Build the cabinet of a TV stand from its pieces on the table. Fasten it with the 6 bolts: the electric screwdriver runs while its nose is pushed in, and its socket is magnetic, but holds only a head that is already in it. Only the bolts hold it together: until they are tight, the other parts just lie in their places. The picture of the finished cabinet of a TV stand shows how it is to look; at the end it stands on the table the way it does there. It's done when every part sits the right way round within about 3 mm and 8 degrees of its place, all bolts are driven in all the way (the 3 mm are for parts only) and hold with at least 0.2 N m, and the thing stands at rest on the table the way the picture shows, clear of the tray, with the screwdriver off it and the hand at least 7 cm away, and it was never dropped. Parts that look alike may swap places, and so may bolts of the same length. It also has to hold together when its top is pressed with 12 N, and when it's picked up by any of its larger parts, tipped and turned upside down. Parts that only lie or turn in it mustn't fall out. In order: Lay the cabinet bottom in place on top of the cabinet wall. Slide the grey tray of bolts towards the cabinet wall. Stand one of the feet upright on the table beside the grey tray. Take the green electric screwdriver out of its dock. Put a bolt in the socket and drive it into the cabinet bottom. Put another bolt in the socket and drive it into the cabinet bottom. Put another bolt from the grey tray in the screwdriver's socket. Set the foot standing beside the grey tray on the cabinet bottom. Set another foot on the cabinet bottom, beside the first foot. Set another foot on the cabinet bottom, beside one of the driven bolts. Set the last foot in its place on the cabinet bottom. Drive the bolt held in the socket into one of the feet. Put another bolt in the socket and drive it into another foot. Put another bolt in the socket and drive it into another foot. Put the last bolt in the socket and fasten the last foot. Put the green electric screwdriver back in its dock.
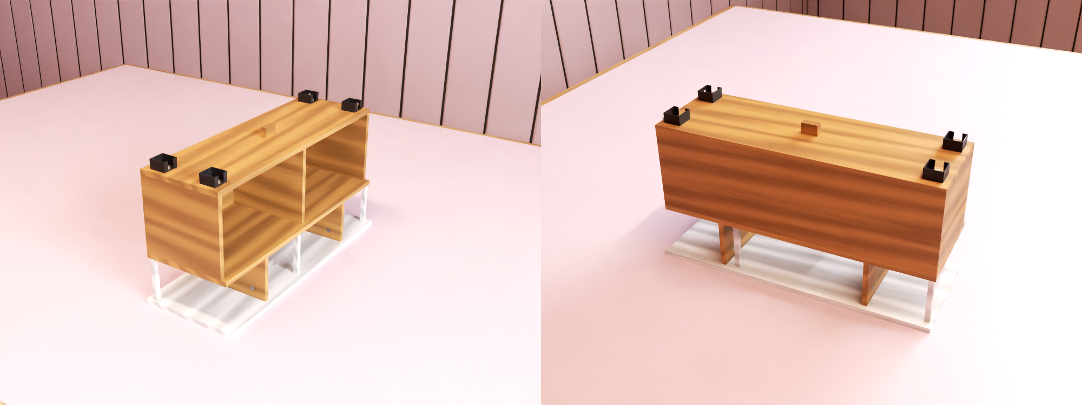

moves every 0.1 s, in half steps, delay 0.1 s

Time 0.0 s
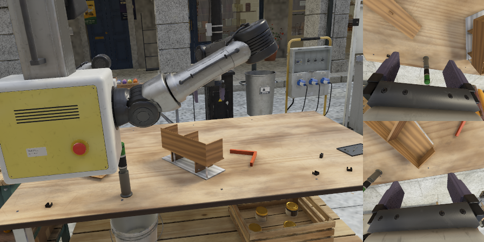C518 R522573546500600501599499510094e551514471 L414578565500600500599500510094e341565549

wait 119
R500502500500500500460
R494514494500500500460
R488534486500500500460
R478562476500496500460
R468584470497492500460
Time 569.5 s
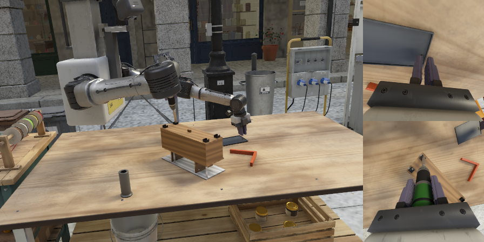C518 R482577588509592538599487509033e482540489 L574649641513599504593487535009e496587674

R500468494
R500468494
R500478497
hold
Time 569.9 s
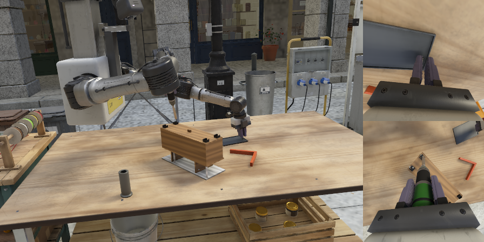C518 R481570587509592538599487508033e481537488 L573650641513599504593487535009e495587674

R500498500
hold
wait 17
L500504500
L500510500
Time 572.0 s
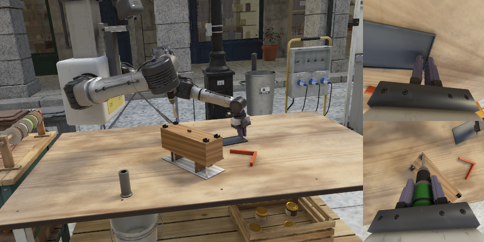C518 R481569587509592538599487508033e480536488 L573651641513599504593487535009e495588674

L500516500
L500516500
L500514500
L501512501
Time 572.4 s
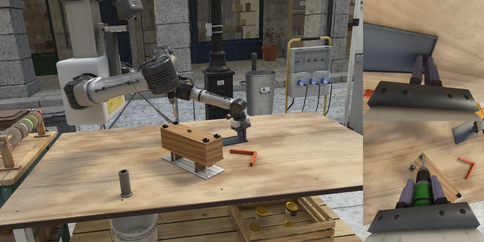C518 R481569587509592538599487508033e480536488 L573654641513599504593487535009e495589673

hold
L500504500
L500502500500500500491
hold
hold
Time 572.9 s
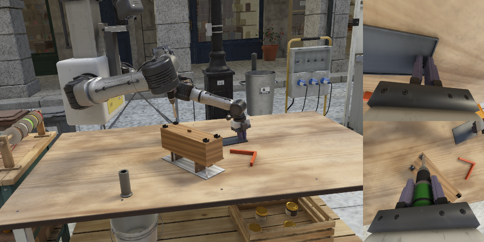C518 R481569587509592538599487508033e480536488 L573655641513599504593487535009e495590672

hold
L499504499
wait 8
L499500499
L496490499
L492482500
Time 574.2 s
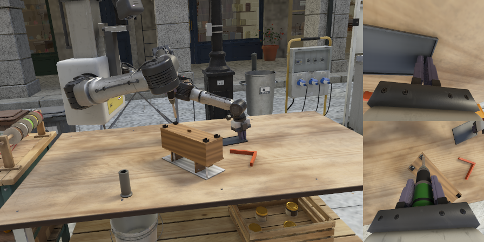C518 R481569587509592538599487508033e480536488 L573655641513599504593487535006e495590672

L486484503
L480494506
L480508503
L486514503
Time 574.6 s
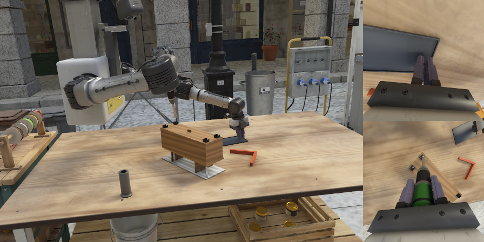C518 R481569587509592538599487508033e480536488 L571652641513599504593487534006e494589677

L494516500
L500510500500500500514
L500504500500500500506
L500502500
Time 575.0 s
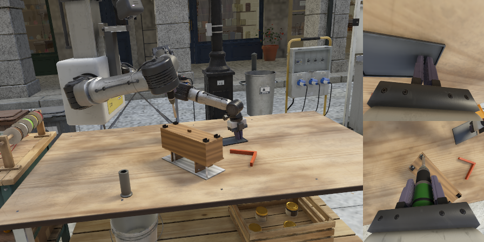C518 R481569587509592538599487508033e480536488 L569655642513599504593487535006e493590678

hold
hold
hold
hold
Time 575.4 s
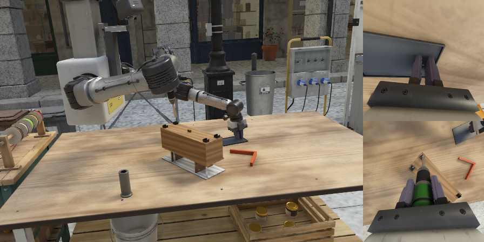C518 R481569587509592538599487508033e480536488 L569655642513599504593487535012e493590678

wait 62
L499496499
L499484499500502500500
L500478500500508500500
L503482500500522500500
L503490497501536501500e503488506
